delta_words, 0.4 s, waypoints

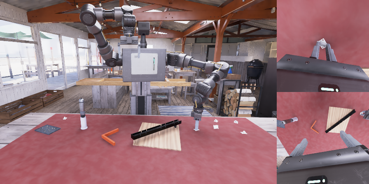R -58 11 995, 0 100 0, 99 0 11, 110. L 417 506 997, 0 100 0, -39 0 -92, 21. Base. Camera 527, 0 24 97, 100 0 0

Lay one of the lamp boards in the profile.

R right 0 tipaway 0 L right 0 cw 1 close 5 B500500501
